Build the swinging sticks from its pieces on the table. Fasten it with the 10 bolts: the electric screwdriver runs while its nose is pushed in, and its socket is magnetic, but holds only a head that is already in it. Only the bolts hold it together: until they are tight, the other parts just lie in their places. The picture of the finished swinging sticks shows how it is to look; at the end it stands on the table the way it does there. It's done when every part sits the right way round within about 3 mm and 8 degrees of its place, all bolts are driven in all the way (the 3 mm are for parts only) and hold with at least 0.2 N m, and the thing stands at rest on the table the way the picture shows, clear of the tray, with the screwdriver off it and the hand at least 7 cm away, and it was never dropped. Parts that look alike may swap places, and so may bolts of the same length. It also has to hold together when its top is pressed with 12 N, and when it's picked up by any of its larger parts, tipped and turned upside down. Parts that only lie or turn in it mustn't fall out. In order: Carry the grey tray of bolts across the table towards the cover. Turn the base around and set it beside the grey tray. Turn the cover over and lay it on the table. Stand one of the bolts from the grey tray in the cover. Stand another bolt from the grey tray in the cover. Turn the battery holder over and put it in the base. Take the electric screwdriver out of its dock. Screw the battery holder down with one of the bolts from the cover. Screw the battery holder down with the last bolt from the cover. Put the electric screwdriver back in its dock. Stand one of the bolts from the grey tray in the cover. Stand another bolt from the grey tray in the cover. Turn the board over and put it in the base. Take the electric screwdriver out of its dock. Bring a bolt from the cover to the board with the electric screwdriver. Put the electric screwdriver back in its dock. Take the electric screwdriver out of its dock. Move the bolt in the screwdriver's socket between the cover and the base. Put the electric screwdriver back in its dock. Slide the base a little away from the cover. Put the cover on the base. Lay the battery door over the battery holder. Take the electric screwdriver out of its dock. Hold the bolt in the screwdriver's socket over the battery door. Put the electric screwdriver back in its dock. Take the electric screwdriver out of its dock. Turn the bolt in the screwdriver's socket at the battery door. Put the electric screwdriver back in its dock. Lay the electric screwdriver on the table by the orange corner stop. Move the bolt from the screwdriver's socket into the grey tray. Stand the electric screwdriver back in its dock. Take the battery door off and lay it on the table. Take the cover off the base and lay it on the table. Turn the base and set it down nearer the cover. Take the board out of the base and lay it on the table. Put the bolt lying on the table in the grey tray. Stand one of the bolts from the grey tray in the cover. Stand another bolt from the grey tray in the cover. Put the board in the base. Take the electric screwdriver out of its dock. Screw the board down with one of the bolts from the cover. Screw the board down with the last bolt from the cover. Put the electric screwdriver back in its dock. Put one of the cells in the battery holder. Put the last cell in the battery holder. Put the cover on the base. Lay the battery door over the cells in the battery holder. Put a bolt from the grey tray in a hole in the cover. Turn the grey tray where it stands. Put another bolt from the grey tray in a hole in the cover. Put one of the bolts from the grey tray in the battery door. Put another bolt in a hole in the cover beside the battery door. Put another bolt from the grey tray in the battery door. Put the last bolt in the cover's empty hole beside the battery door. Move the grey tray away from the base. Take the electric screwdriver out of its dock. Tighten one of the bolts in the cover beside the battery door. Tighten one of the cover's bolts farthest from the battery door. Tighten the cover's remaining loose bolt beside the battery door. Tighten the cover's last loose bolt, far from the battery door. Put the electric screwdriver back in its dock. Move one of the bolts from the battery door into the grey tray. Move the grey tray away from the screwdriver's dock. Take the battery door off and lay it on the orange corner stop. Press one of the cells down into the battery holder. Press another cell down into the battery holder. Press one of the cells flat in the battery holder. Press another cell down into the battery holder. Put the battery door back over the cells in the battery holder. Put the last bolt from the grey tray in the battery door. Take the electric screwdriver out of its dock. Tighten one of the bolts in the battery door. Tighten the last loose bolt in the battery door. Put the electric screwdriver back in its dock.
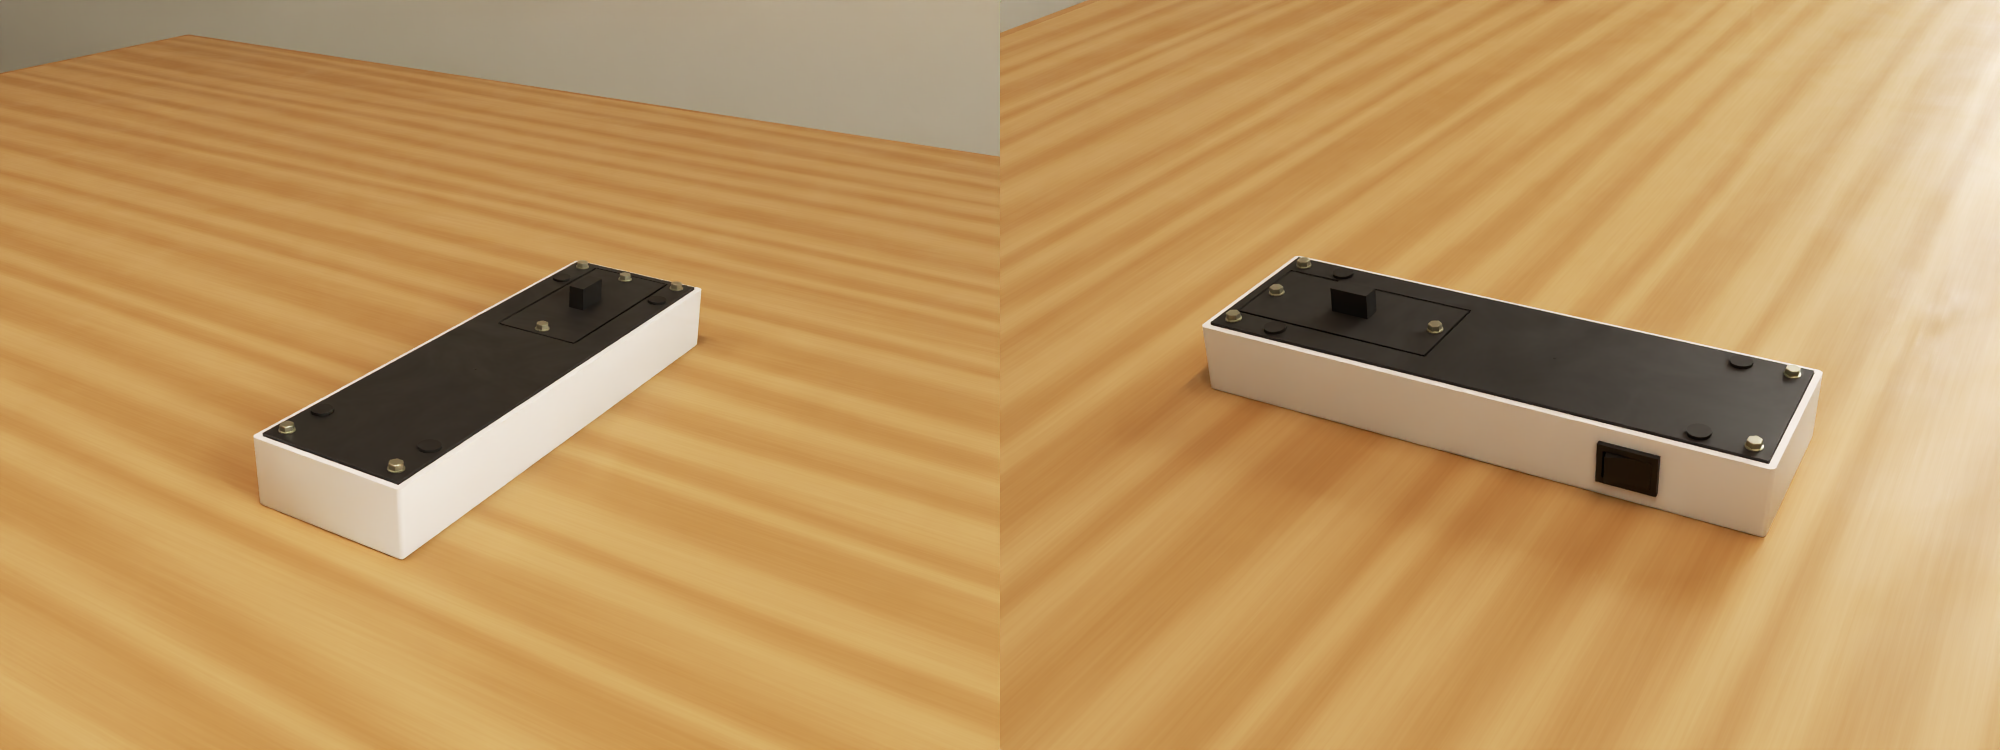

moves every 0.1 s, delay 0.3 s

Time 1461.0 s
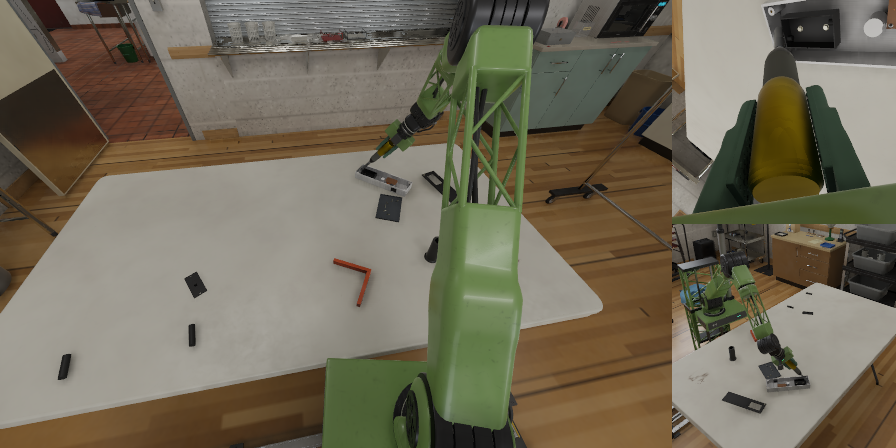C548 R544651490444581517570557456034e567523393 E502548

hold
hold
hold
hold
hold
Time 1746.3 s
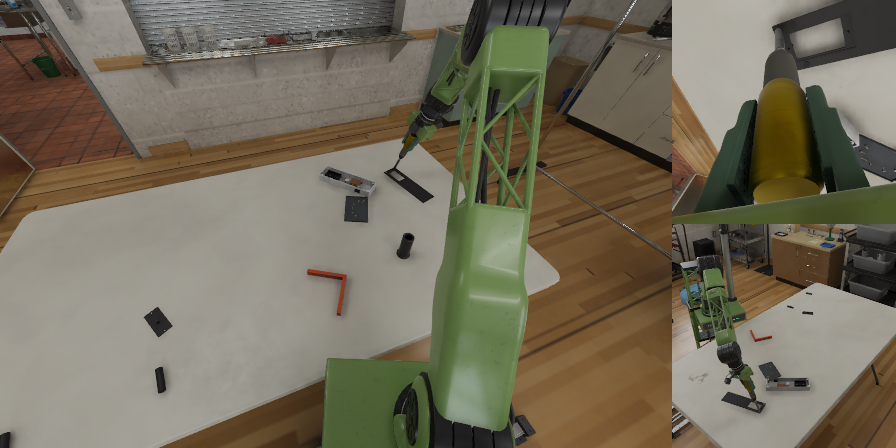C548 R573648498471594520547532417034e574523391 E502548

hold
R500499499501500500500
R502500496503500501500
R503501493505500503500
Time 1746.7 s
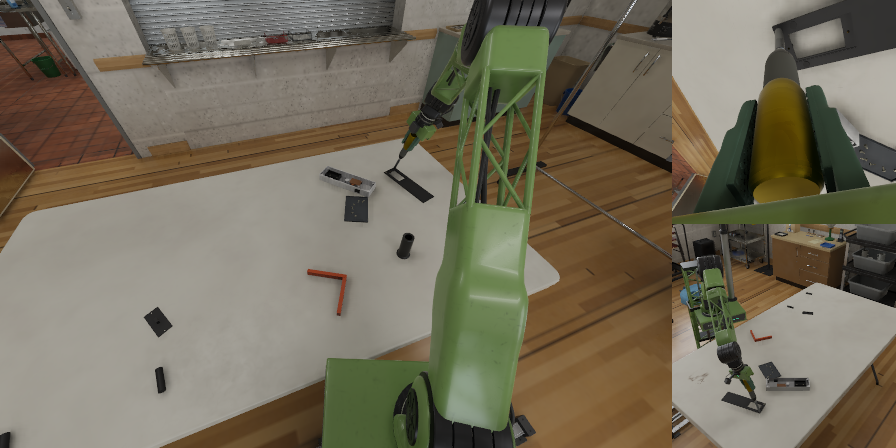C548 R573648498471594520547532417034e574523391 E502548

R504502493505500503500
R503502495504500502500
R503501496503500502500
R503500496503500502500
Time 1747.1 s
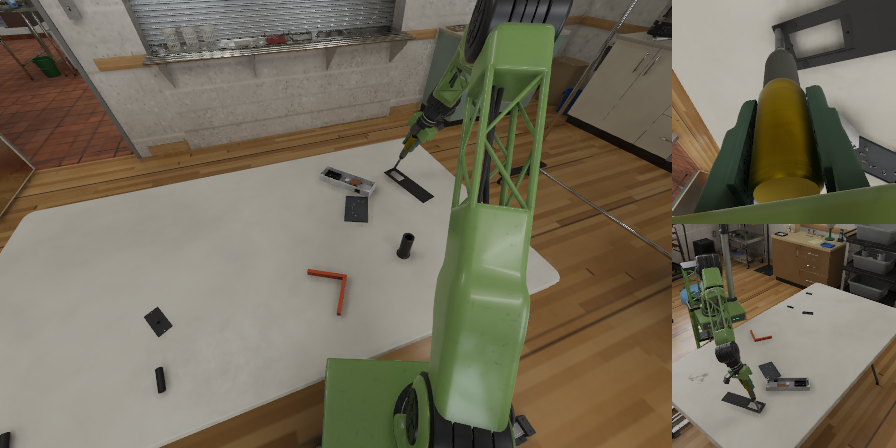C548 R574649497469592524546536419034e575521390 E502548

hold
hold
hold
hold
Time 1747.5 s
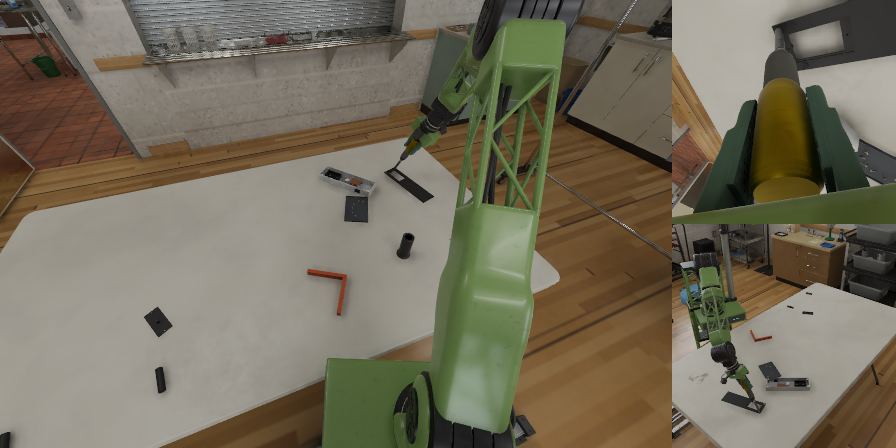C548 R575650495466589529545543421034e577519388 E502548

hold
hold
hold
hold
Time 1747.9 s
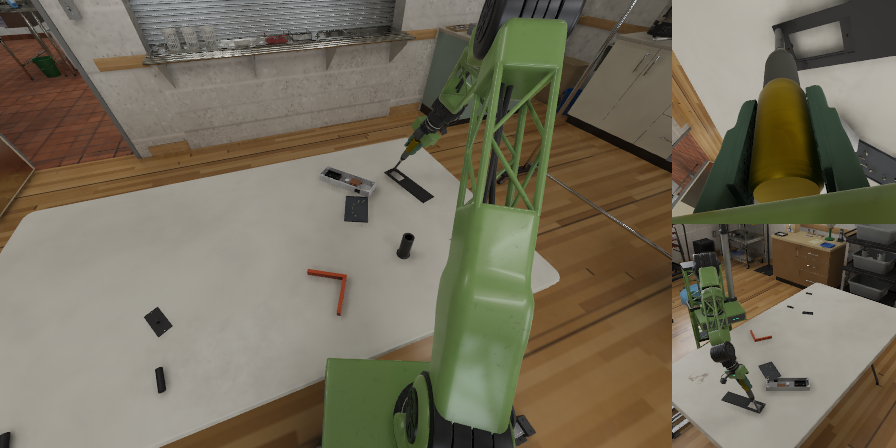C548 R576650495466589529545543421034e577519388 E502548

hold
hold
hold
hold
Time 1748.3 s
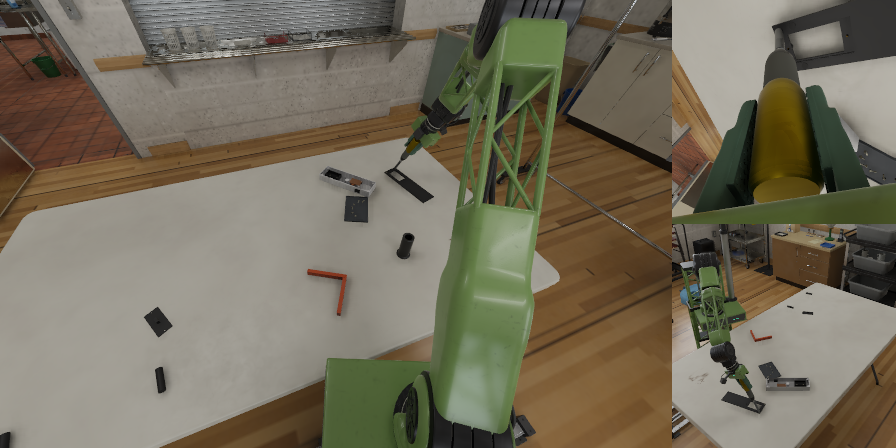C548 R576650495466589529545543421034e577519388 E502548

hold
hold
hold
hold
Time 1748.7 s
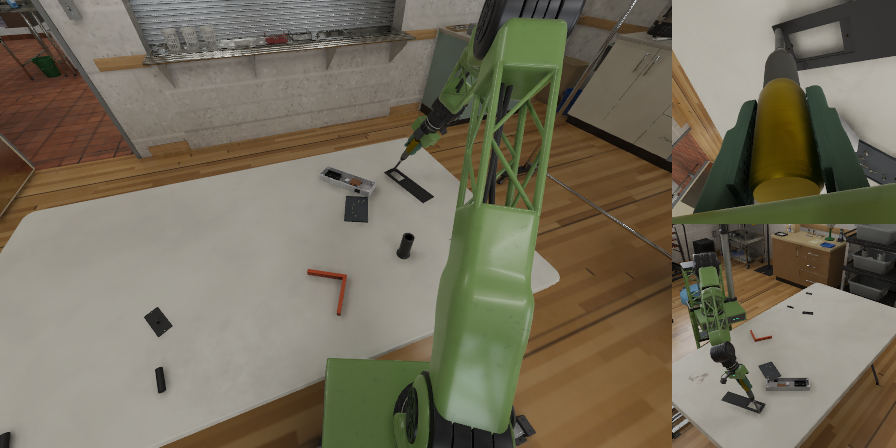C548 R576650495466589529545543421034e577519388 E502548

hold
hold
hold
hold
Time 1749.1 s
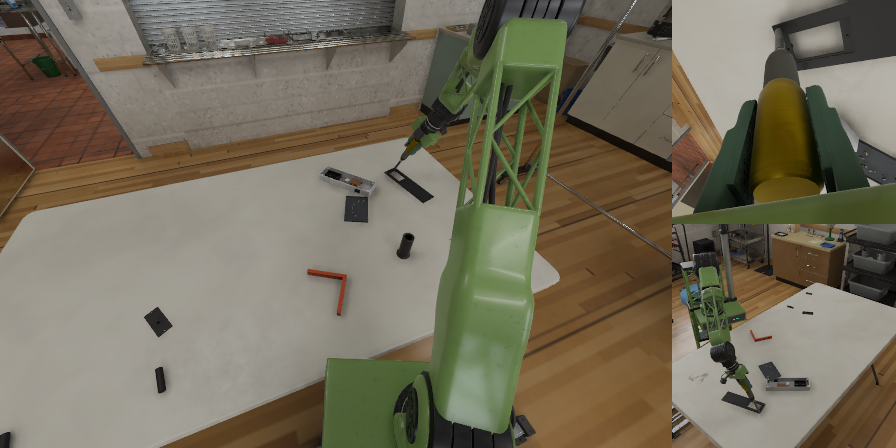C548 R576650495466589529545542421034e577519388 E502548

hold
hold
hold
hold
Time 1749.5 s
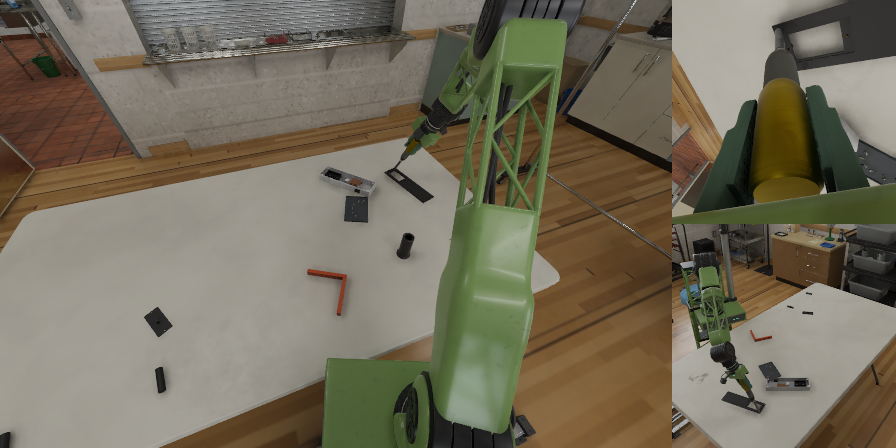C548 R576650495466589529545542421034e577519388 E502548

hold
hold
hold
hold
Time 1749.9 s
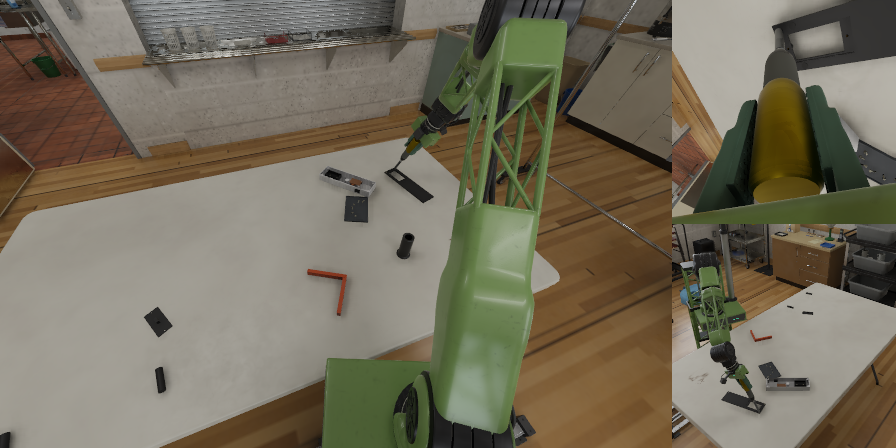C548 R576650495466589529545542421034e577519388 E502548

hold
hold
hold
hold
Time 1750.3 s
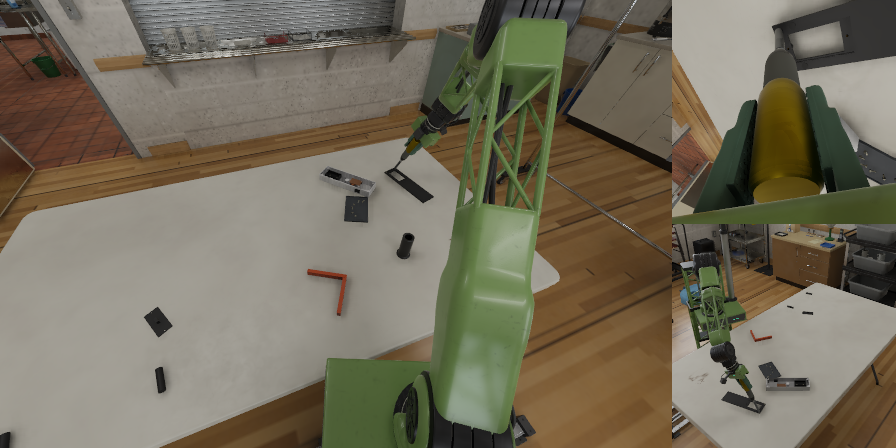C548 R576650495466589529545542421034e577519388 E502548

hold
R500500499501500501500
R501501497503500501500
R503501496504500502500
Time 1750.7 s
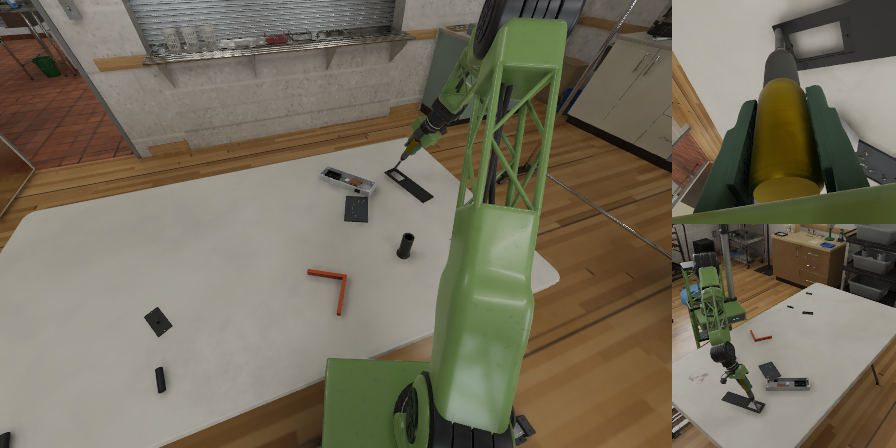C548 R576650495466589529545542421034e577519388 E502548

R503501495504500502500
R503502496503500502500
hold
hold
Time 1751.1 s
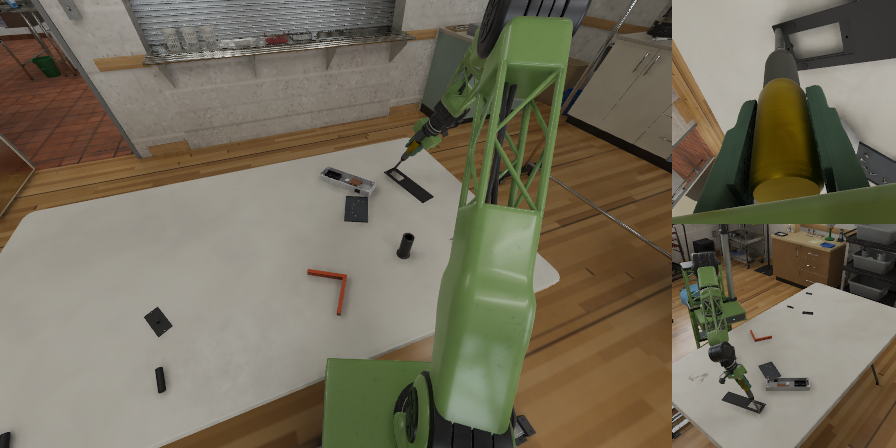C548 R576651493464587533543547423034e578519387 E502548

hold
hold
hold
hold
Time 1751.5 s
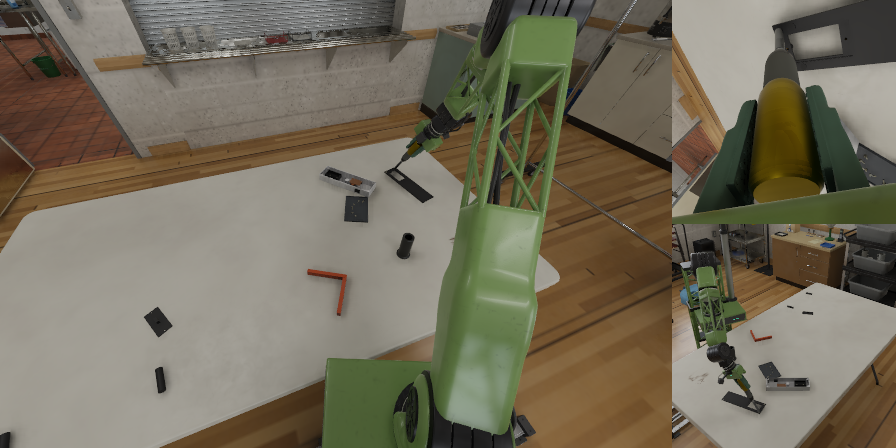C548 R577651493463586535543549424034e579518386 E502548

hold
hold
hold
hold
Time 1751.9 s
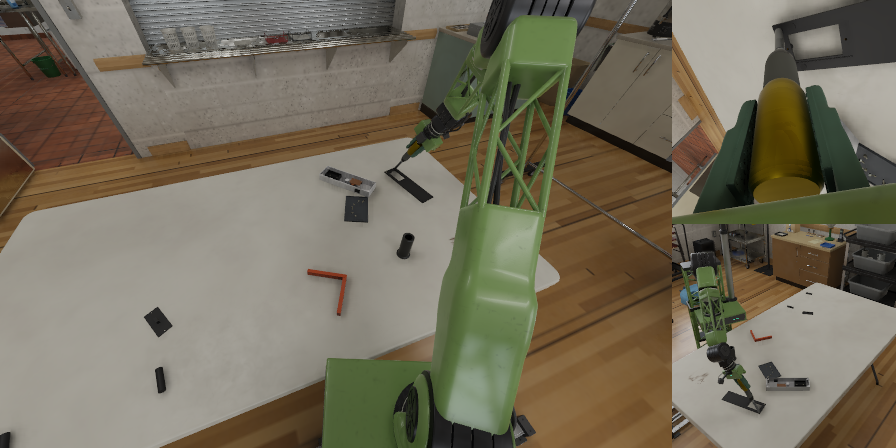C548 R577651493463586535543549424034e579518386 E502548

hold
hold
hold
hold
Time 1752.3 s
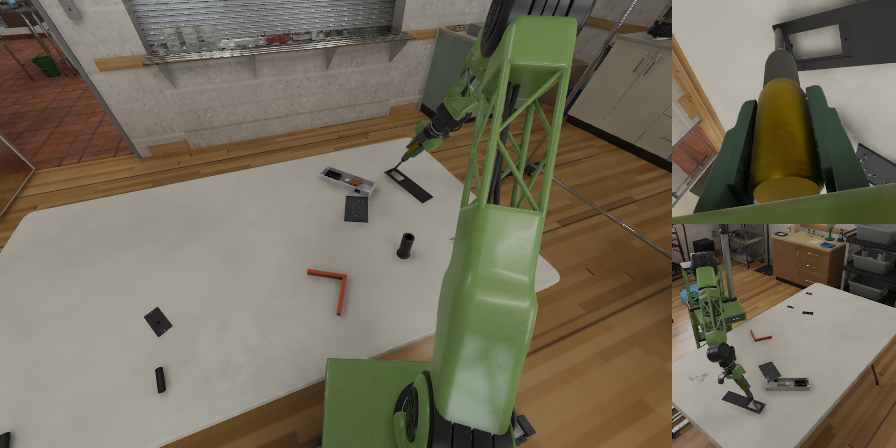C548 R577651493463586535543549424034e579518386 E502548

hold
hold
hold
hold
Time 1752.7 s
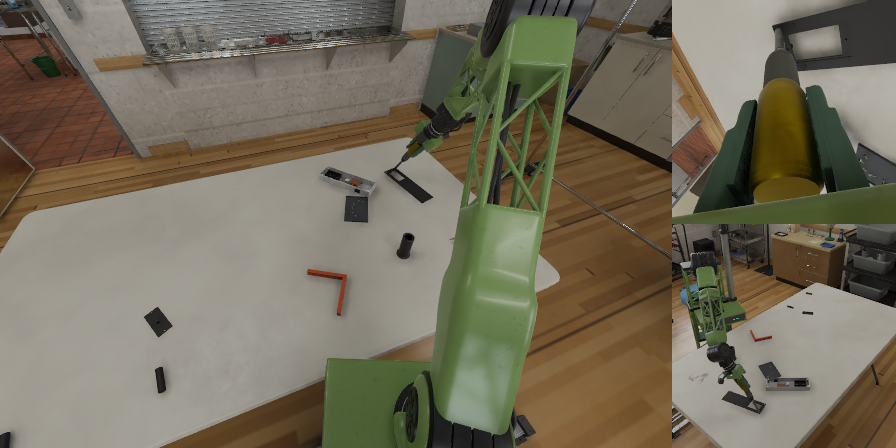C548 R577651493463586535543549424034e579518386 E502548

hold
hold
hold
hold
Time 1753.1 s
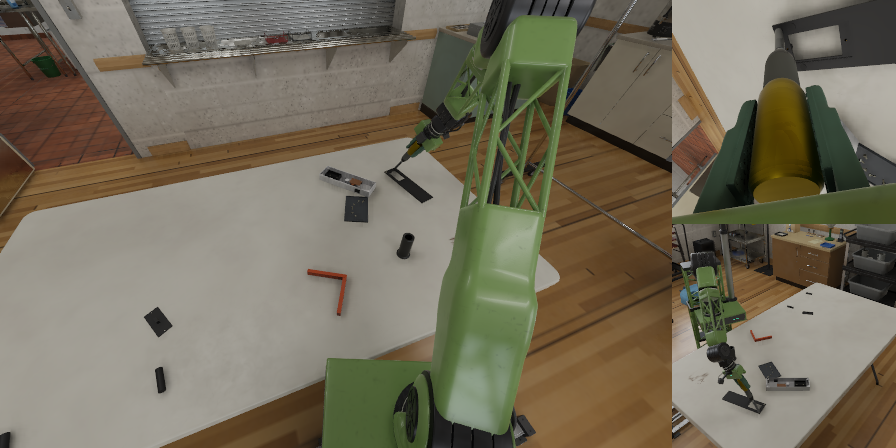C548 R577651493463586535543549424034e579518386 E502548

hold
hold
hold
hold
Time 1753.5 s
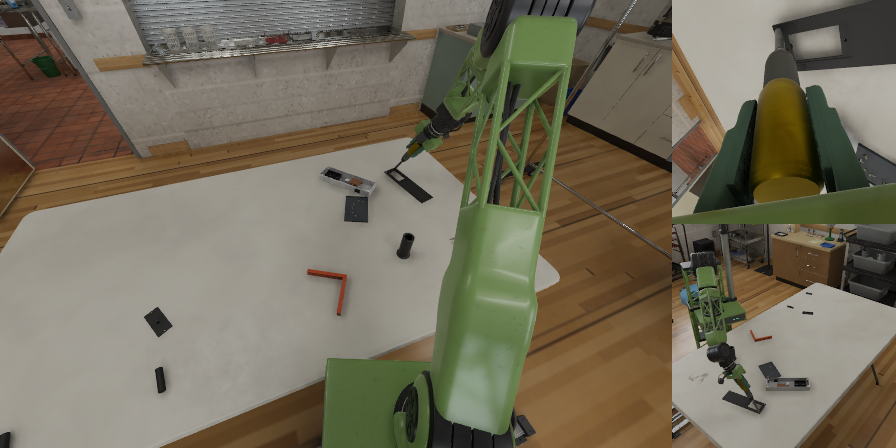C548 R577651493463586534543549424034e579518386 E502548

hold
hold
hold
hold
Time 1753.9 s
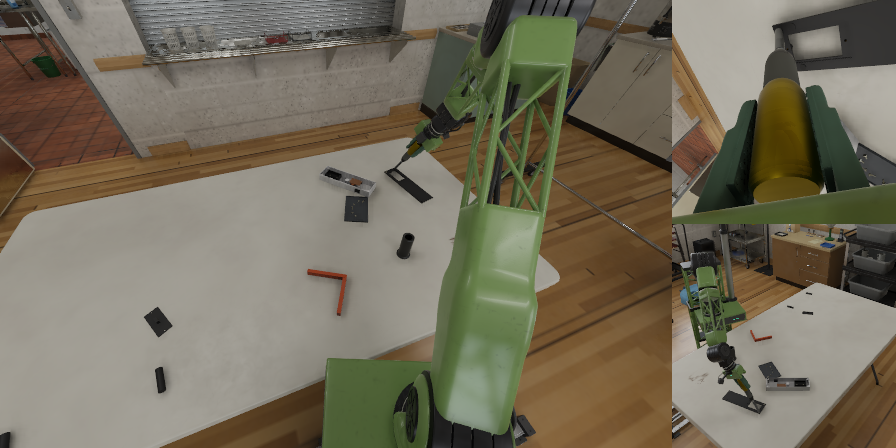C548 R577651493463586534543549424034e579518386 E502548

hold
hold
hold
hold
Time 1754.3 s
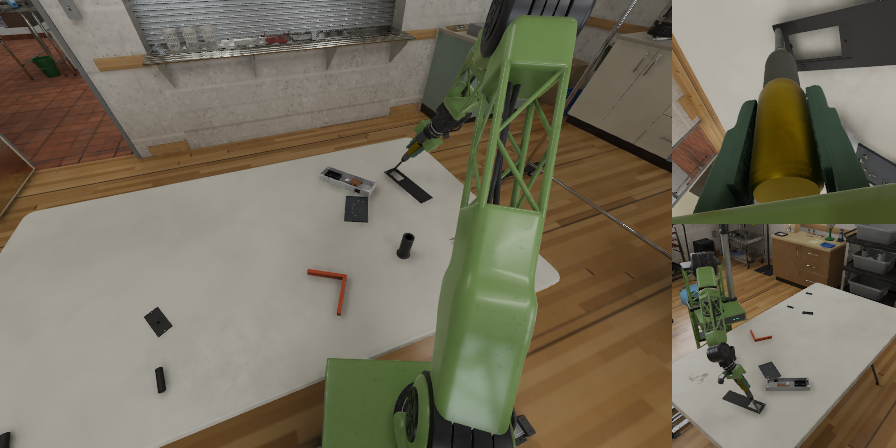C548 R577651493463586534543549424034e579518386 E502548

hold
hold
hold
hold
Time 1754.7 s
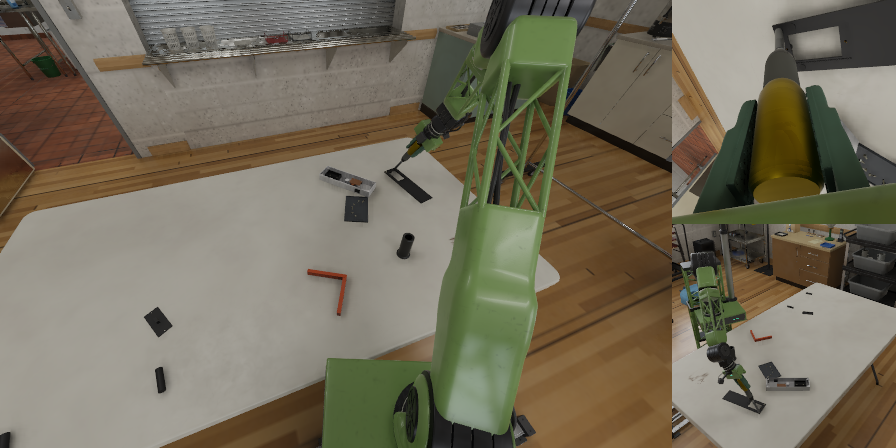C548 R577651493463586534543549424034e579518386 E502548

hold
hold
hold
hold
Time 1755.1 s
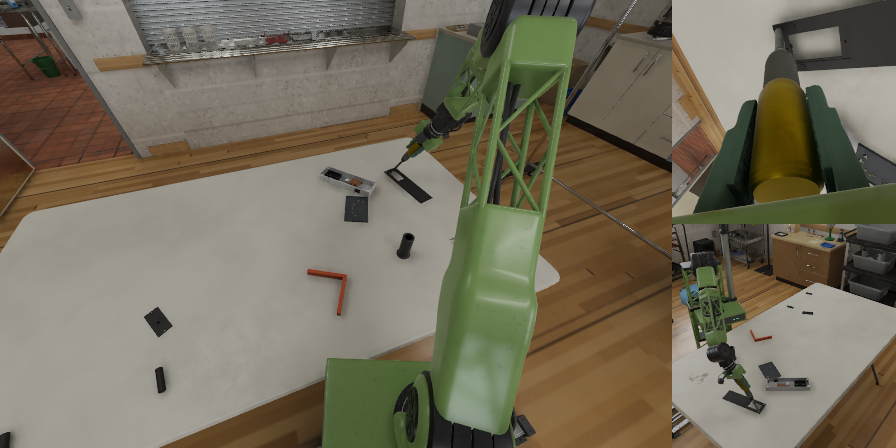C548 R577651493463586534543549424034e579518386 E502548

hold
hold
hold
hold
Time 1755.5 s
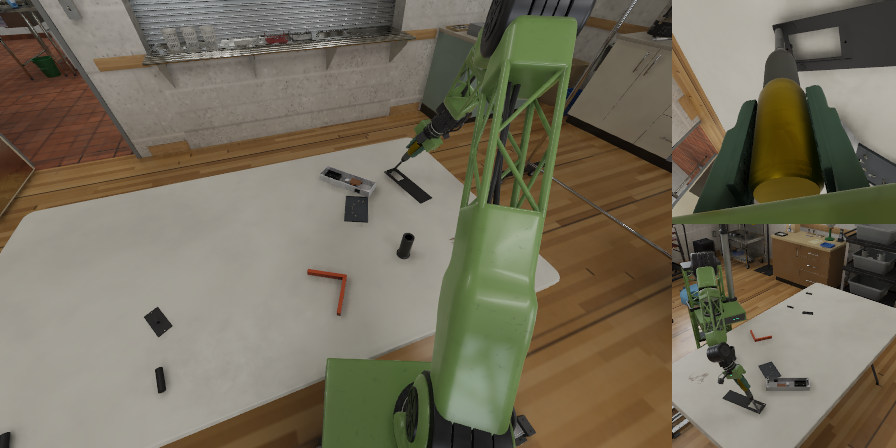C548 R577651493463586535543549424034e579518386 E502548

hold
hold
hold
hold
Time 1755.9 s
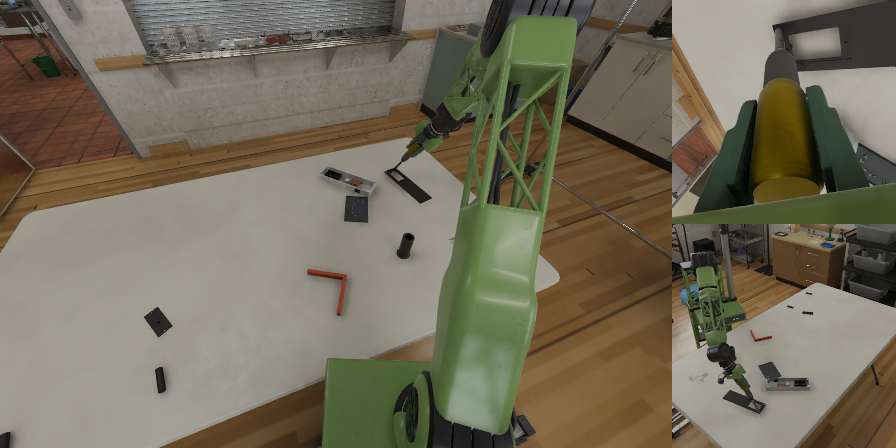C548 R577651493463586534543549424034e579518386 E502548

hold
hold
hold
hold
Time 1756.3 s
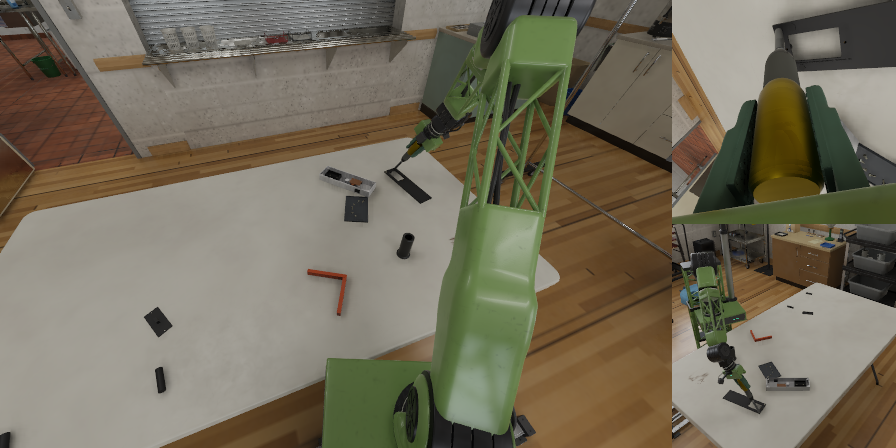C548 R577651493463586535543549424034e579518386 E502548

hold
hold
R501500499502500501500
R502500497503500501500
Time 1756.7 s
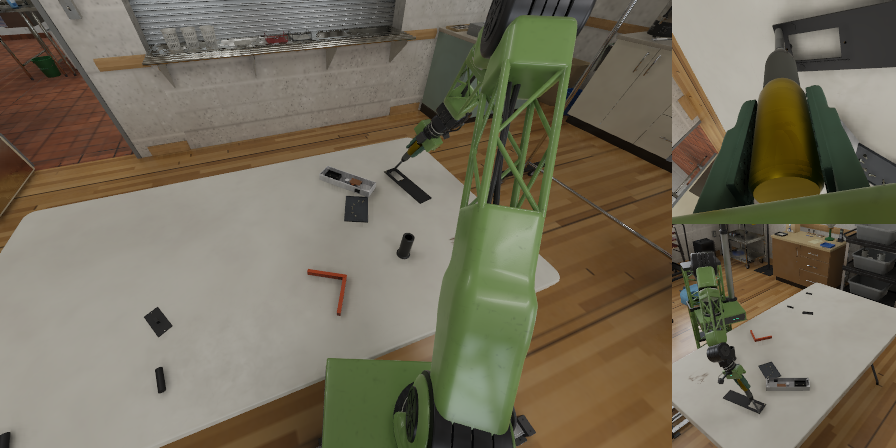C548 R577651493463586535543549424034e579518386 E502548

R502500496503500502500
R502500497502500502500
R502500498501500501500
hold
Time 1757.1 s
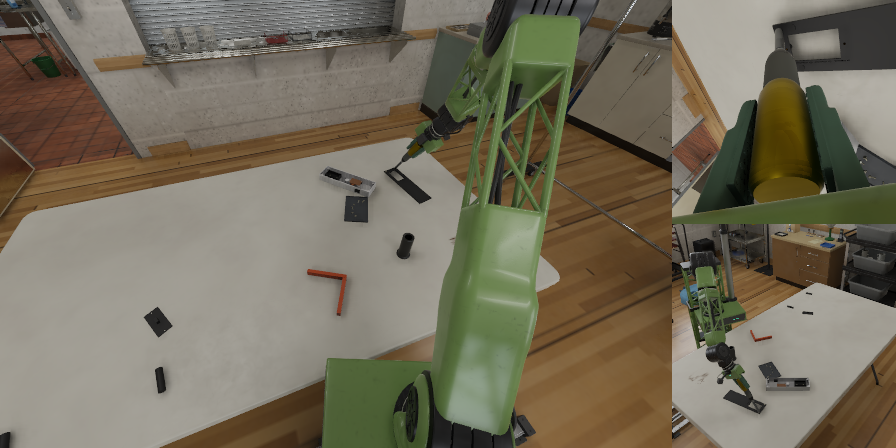C548 R577651492462585537542552426034e580518386 E502548

hold
R500500500
hold
hold
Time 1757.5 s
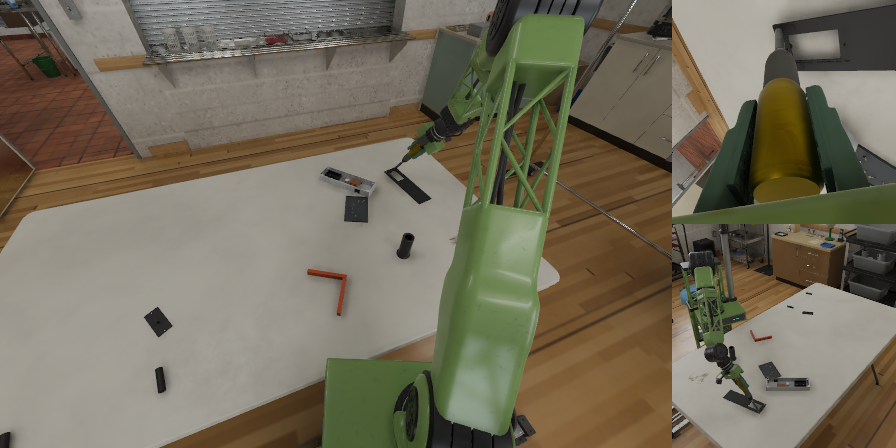C548 R578652491461584538542553426034e581518385 E502548

R500499500501500500500
hold
hold
hold
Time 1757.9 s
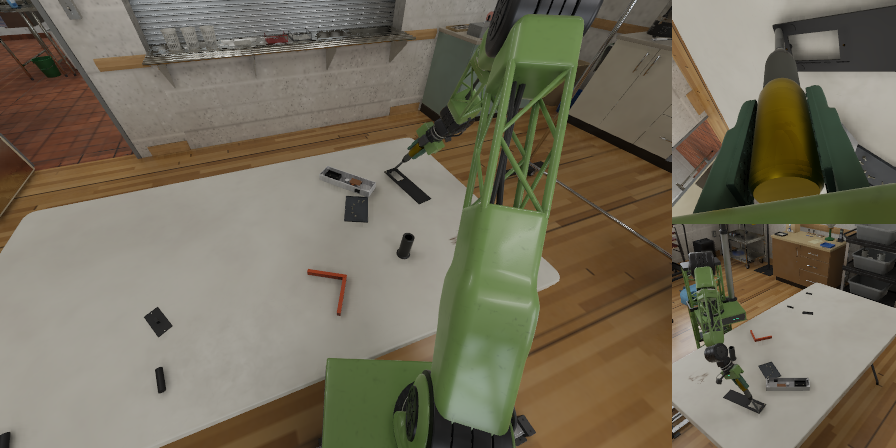C548 R578652491461584538542553426034e581518385 E502548

hold
hold
hold
hold
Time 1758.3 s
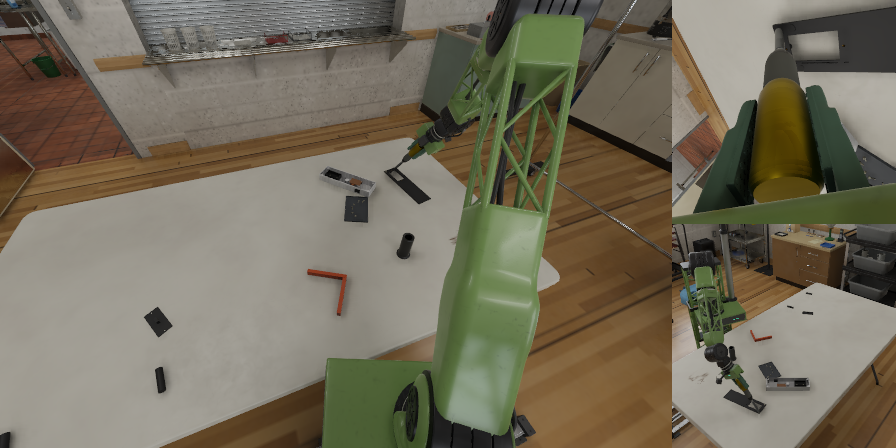C548 R578652491461584539542553426034e581518385 E502548

hold
hold
hold
hold
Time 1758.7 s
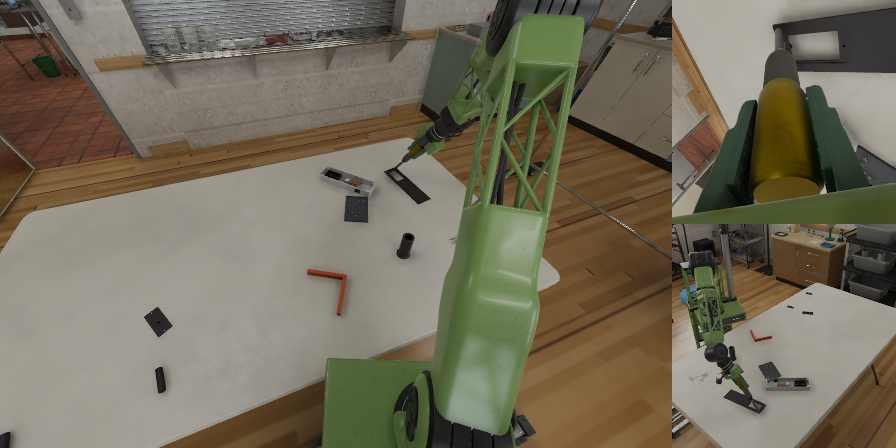C548 R578652491461583539542554427034e581518385 E502548

hold
hold
hold
hold
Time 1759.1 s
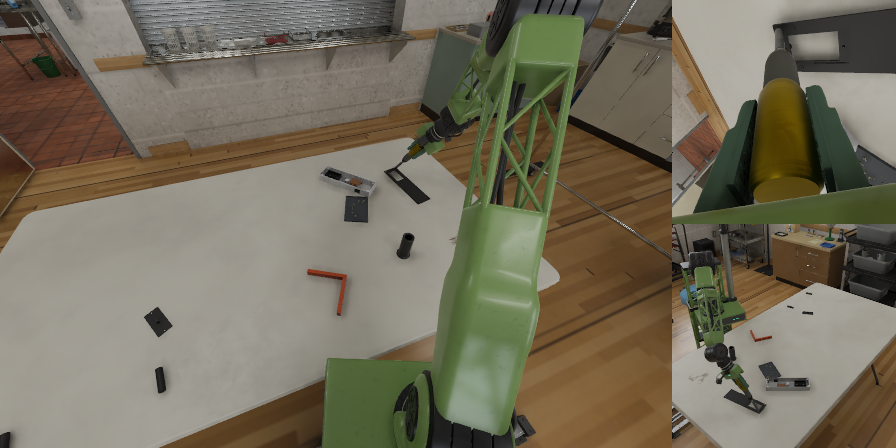C548 R578652491461584539542554427034e581518385 E502548

hold
hold
hold
hold
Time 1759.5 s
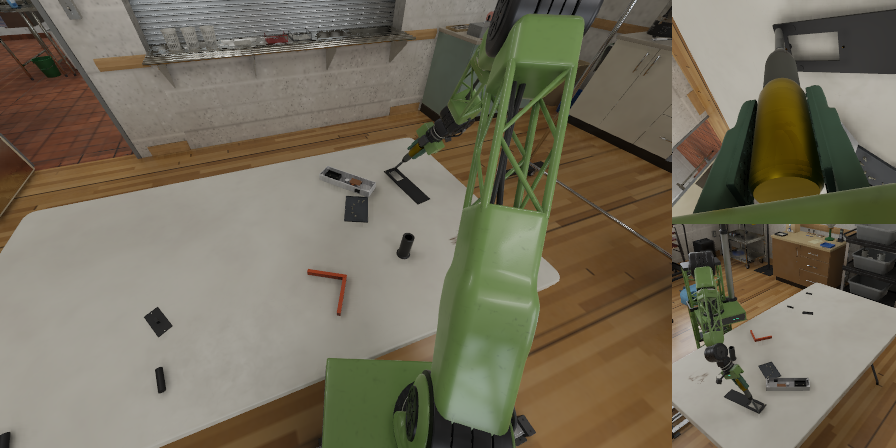C548 R578652491461584539542554427034e581518385 E502548

hold
hold
hold
hold
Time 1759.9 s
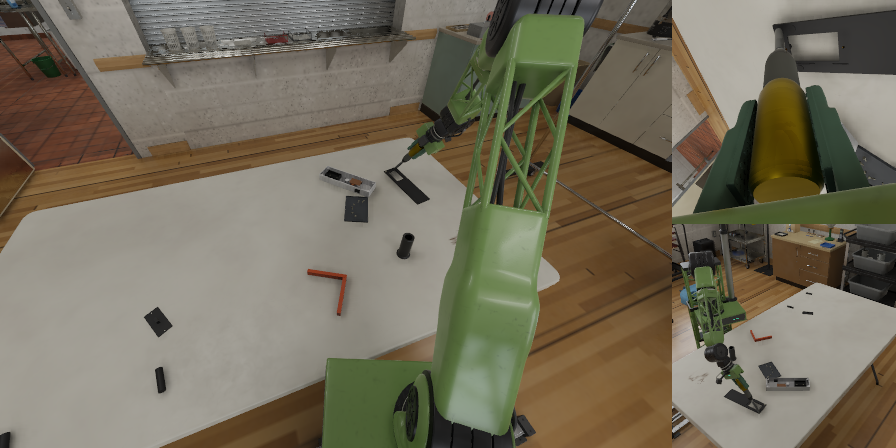C548 R578652491461584539542553426034e581518385 E502548

R500500498502500501500
R501501497503500502500
R502501497503500502500
R501501498502500501500
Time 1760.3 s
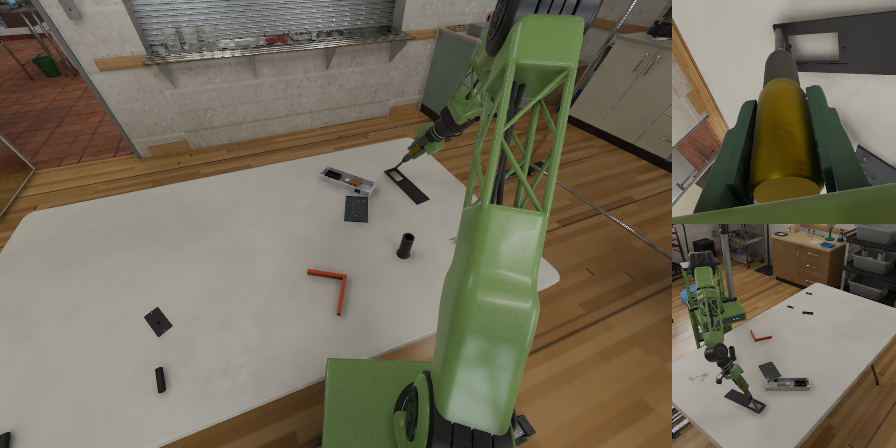C548 R578652491461583539542554427034e581518385 E502548

R501500498
hold
hold
hold
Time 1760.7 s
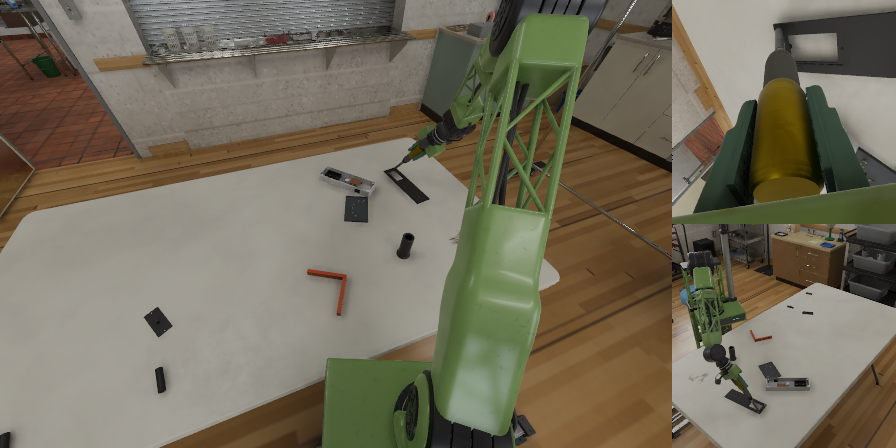C548 R578652490459581542540557429034e582518385 E502548

hold
hold
hold
hold
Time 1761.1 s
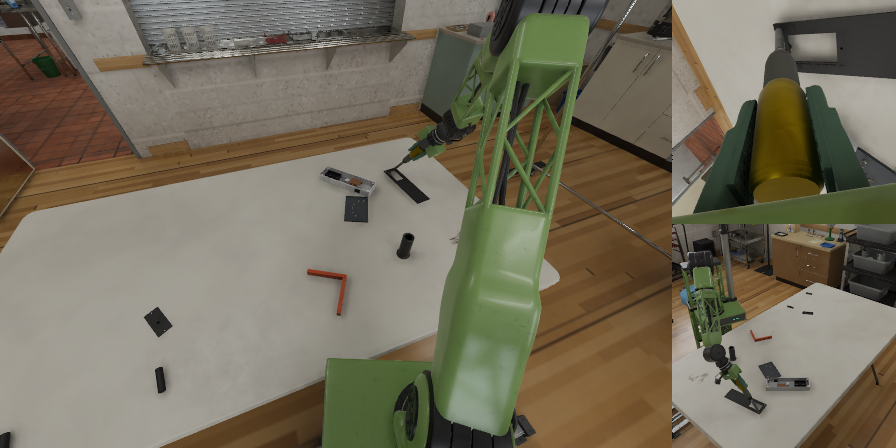C548 R579652490459581542540557429034e583517385 E502548

hold
hold
hold
hold
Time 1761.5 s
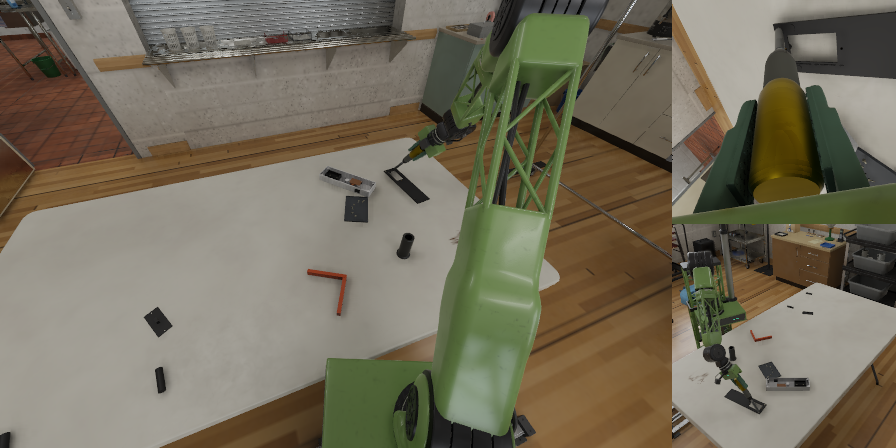C548 R579652490459581542540557429034e583517385 E502548

hold
hold
hold
hold
